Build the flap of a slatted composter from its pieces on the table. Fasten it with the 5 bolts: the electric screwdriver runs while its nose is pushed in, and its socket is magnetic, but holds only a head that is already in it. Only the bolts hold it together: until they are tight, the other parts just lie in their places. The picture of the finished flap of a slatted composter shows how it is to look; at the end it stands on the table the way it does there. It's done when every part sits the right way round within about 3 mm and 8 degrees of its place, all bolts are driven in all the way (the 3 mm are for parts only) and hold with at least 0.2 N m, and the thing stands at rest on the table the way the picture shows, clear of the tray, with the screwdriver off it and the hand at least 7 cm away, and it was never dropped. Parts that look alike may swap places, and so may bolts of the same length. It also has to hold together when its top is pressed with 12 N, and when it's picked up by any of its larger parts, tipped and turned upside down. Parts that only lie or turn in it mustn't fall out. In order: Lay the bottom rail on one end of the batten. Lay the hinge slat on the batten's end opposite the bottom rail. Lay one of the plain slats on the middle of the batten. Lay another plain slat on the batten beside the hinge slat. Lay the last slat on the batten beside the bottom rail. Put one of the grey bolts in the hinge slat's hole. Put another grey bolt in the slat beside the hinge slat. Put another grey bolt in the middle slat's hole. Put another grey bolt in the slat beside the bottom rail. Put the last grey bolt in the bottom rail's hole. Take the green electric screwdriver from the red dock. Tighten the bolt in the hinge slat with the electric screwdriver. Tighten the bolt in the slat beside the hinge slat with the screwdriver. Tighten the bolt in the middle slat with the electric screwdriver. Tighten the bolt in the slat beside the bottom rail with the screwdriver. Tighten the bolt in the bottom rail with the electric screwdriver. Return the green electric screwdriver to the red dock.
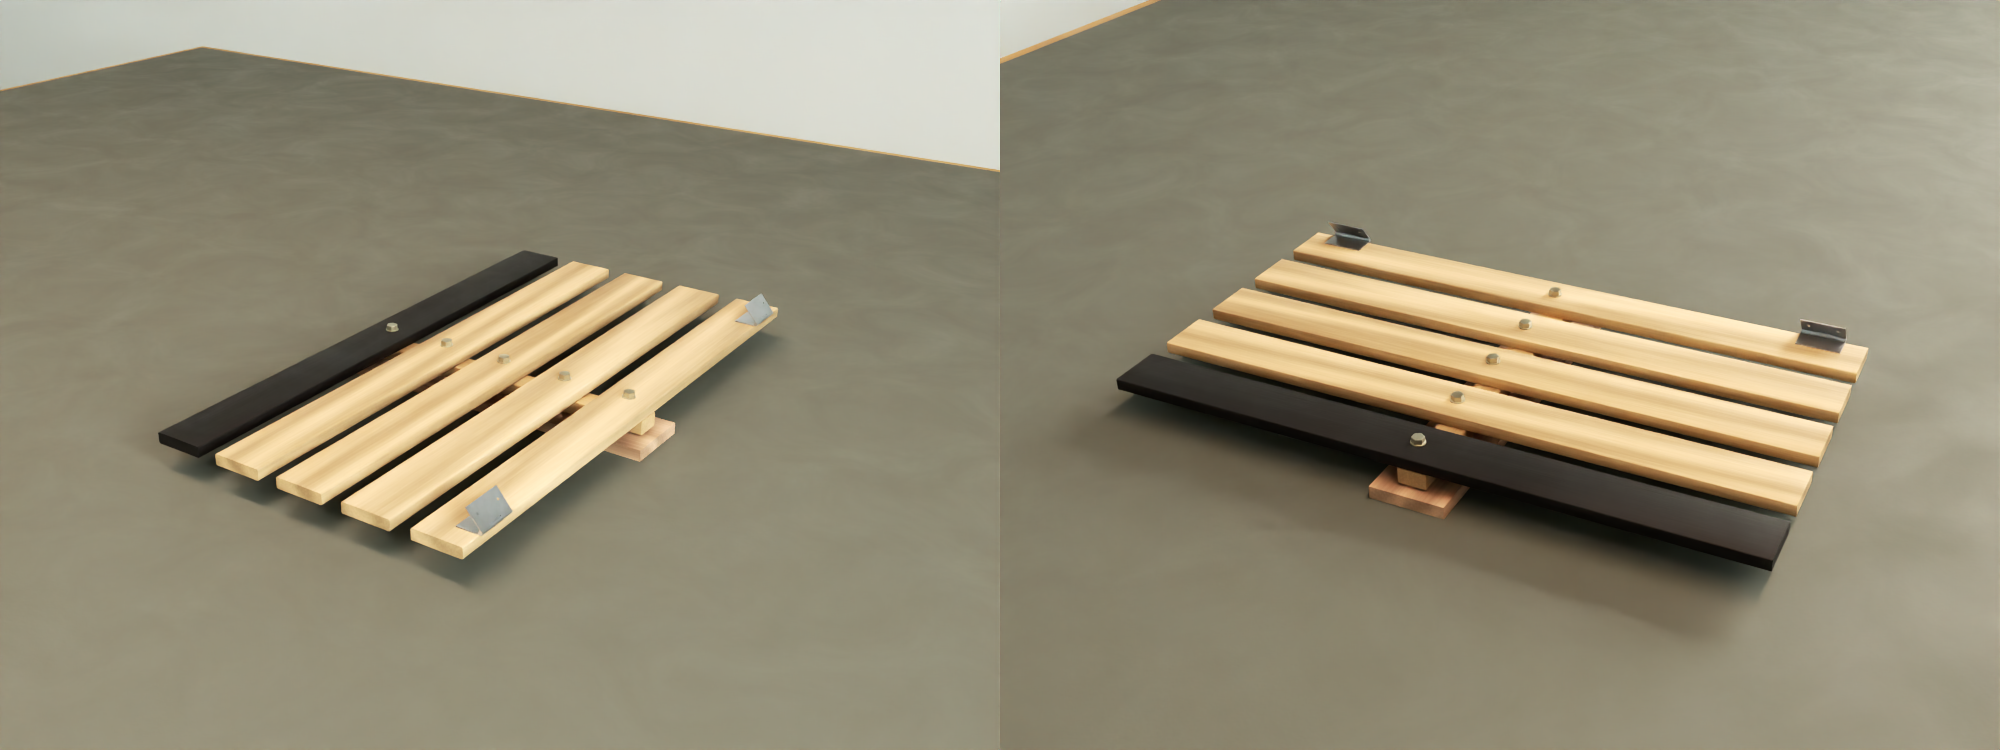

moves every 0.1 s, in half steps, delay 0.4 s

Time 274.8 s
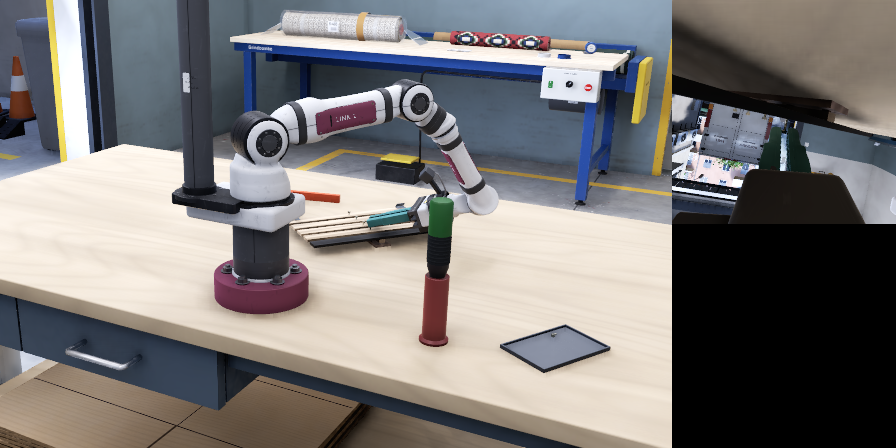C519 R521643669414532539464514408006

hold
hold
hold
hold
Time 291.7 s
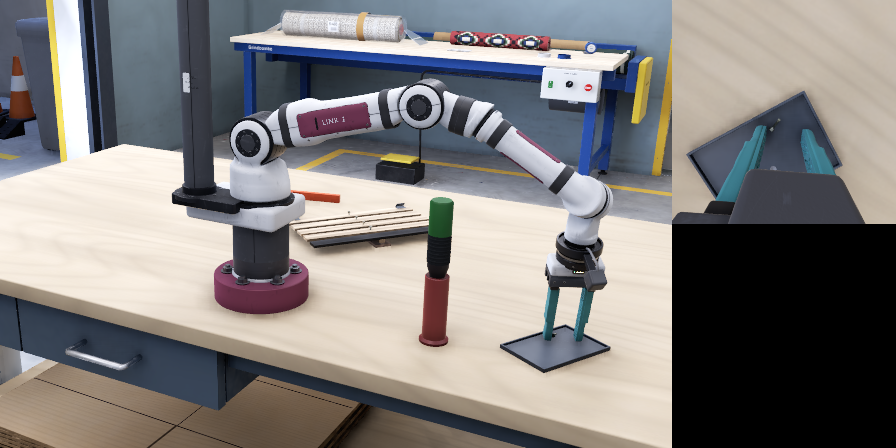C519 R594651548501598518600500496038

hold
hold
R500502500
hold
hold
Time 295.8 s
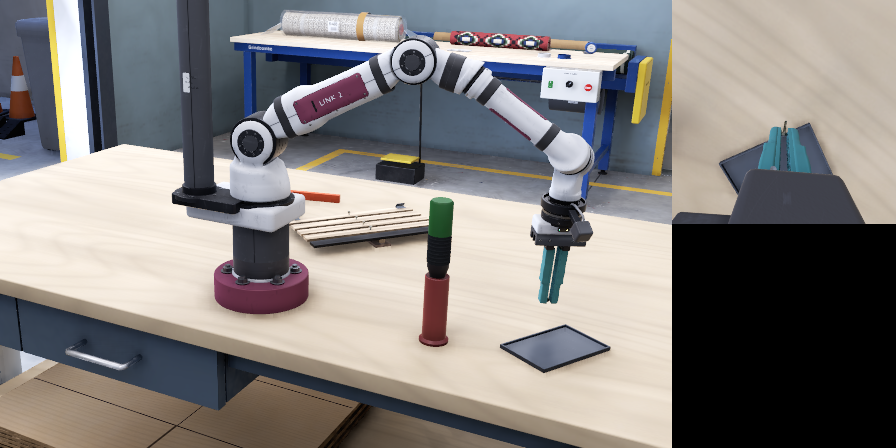C519 R588638564496600504600504504006

R450478594473482504500
R447480591472482503500
R445480590470482501500
R441482586469482497500
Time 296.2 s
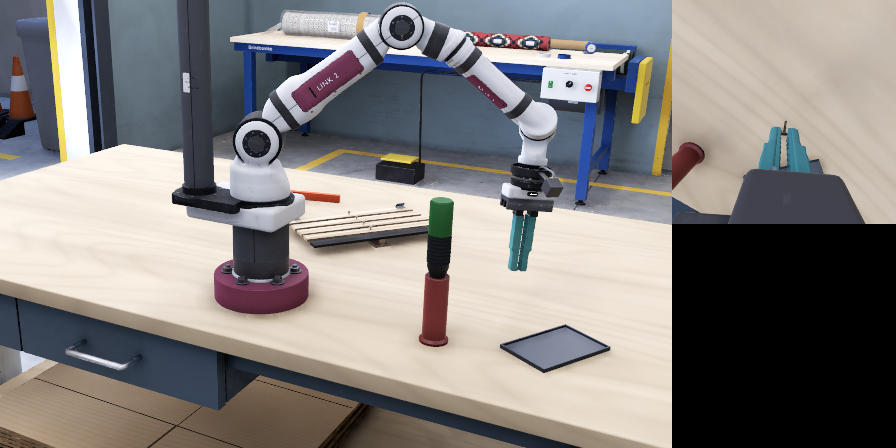C519 R578633584493599486599509514006

R441486583468480495500
R441490580469480494500
R441496580470480493500
R441498580470480490500
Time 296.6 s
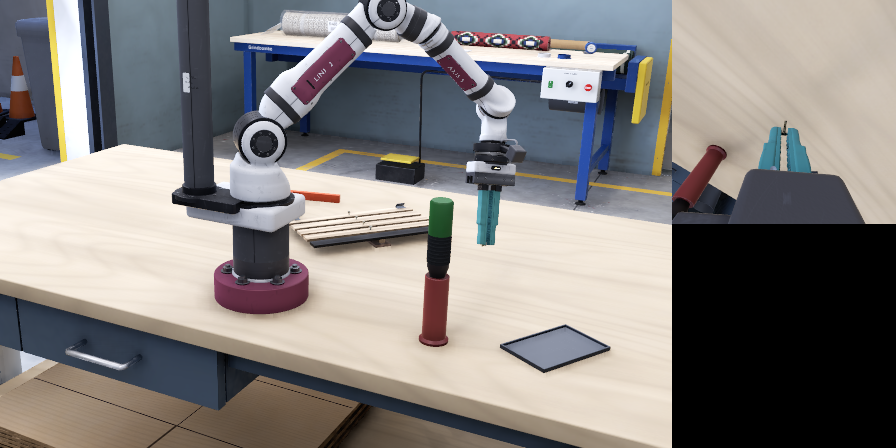C519 R567628602496593464596514524006

R444500577470480487500
R447502572472480486500
R448504567473480484500
R448504565475478483500
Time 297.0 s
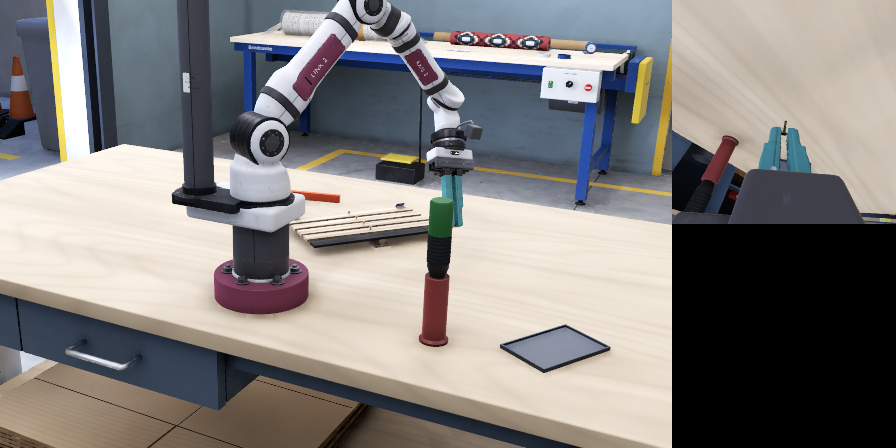C519 R555626619508583444592515535006

R447506563476478481500
R450508566478478480500
R451510567479478479500
R454516567480478477500
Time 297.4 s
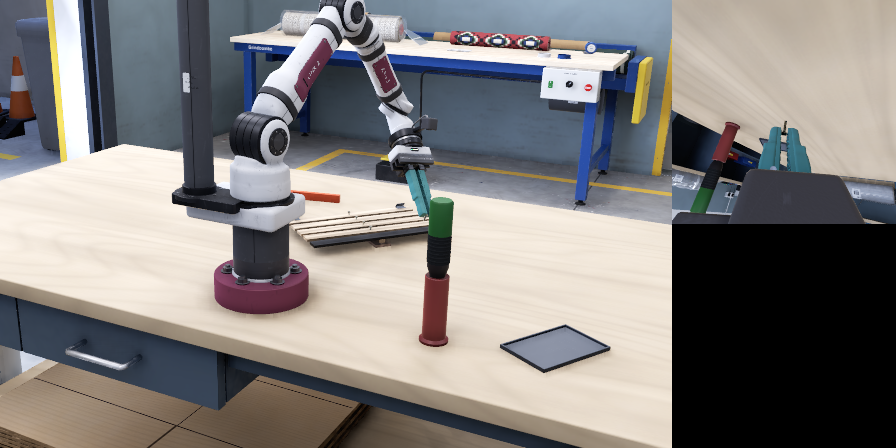C519 R544627634527567431588513546006

R455526563480478477500
R457540556483480477500
R464546543487482481500
R479546527494488489500
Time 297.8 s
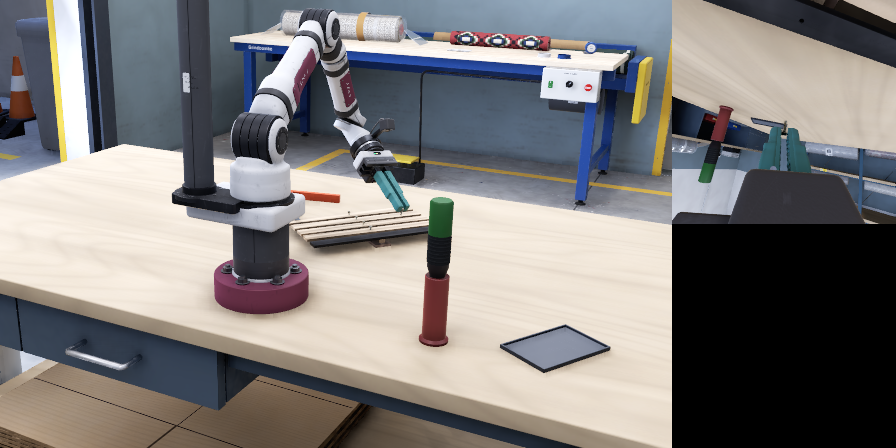C519 R534628648547550427581509558006

R490542513
R496532504
R499520501
R500510500
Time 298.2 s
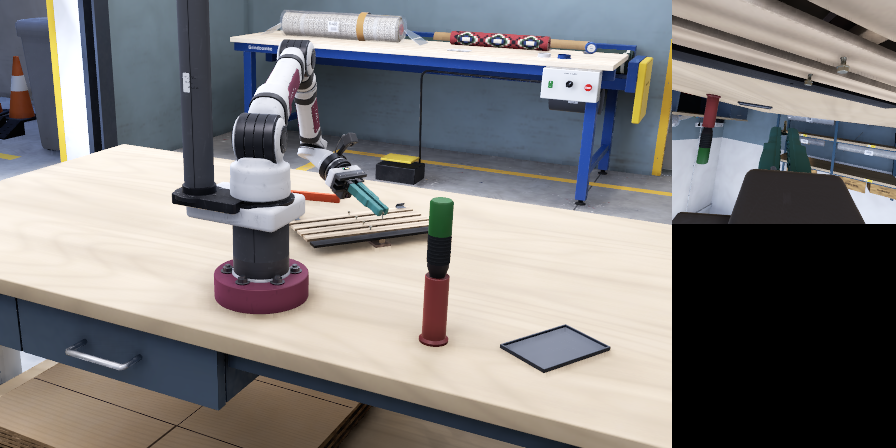C519 R526636659563533430573505568006

R500504500500500500500
hold
hold
hold
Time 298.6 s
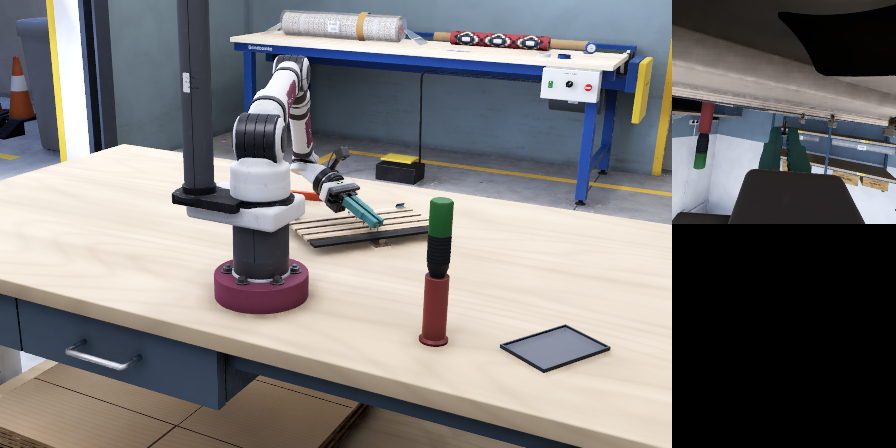C519 R525642660564533431573504569006

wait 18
R500502500
R499504499
R499506499
R501506499
hold
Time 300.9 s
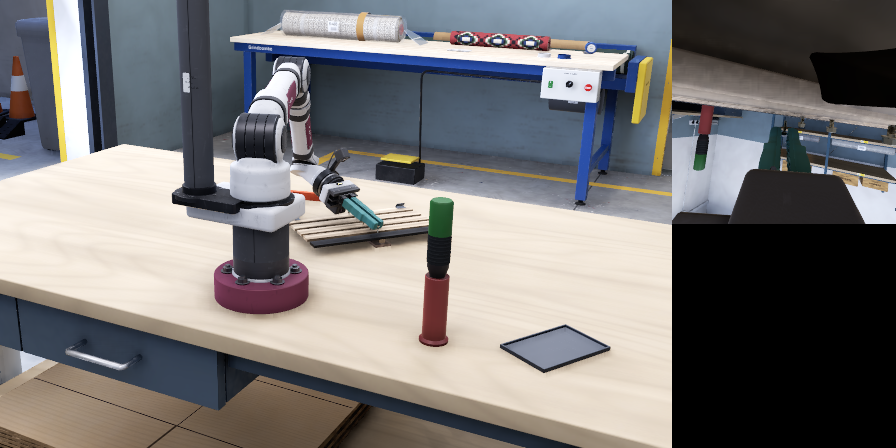C519 R525642660564533430573504569006

R500504500
R500504500
R500504500
R500504500
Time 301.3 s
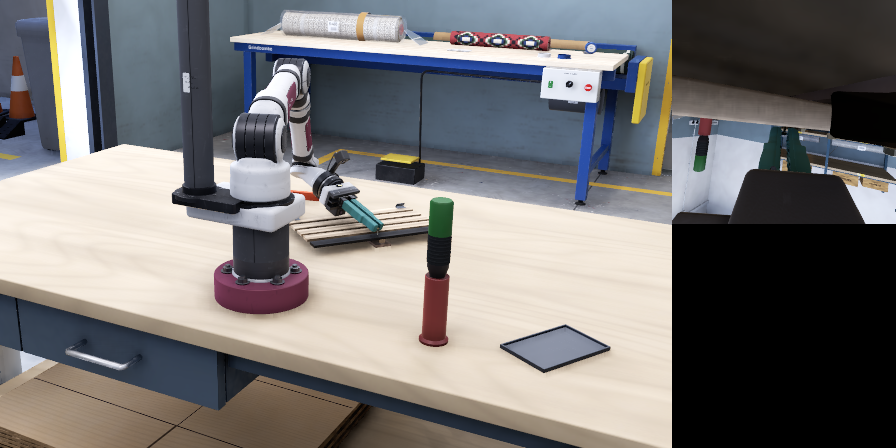C519 R525643659564533430573504569006

hold
hold
hold
hold
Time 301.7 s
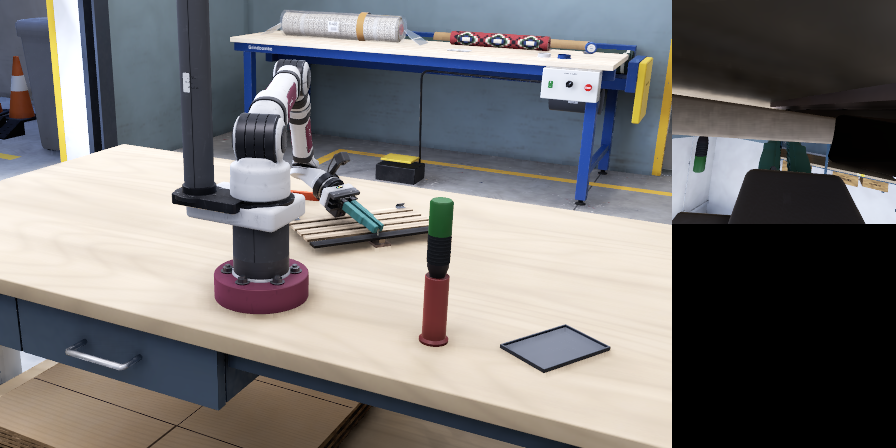C519 R525644659564533431573504569006

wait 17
R500502500
R500504500
R500504500
hold
R497502500
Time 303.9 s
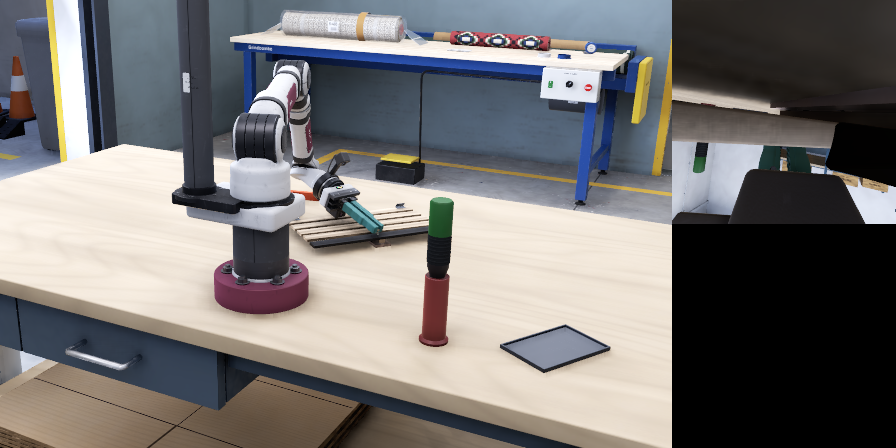C519 R525644659564533431573504569006

R497502500500500500514
R499502501500500500506
hold
R500500500
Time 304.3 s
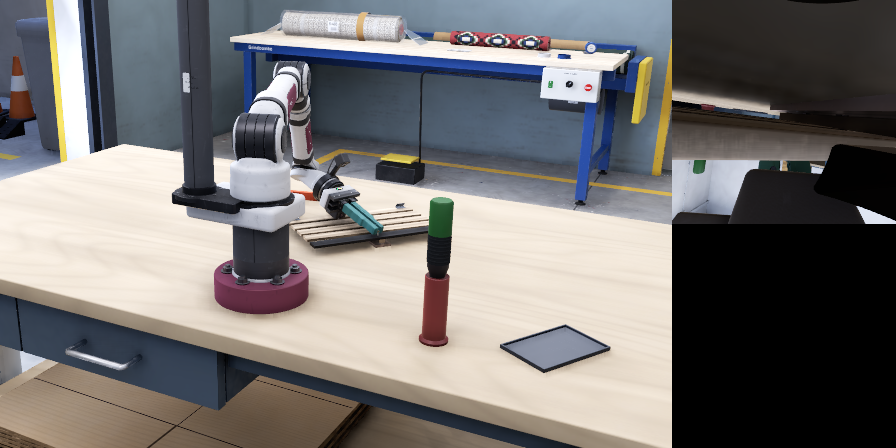C519 R525644659564533431573504569006

hold
hold
hold
hold
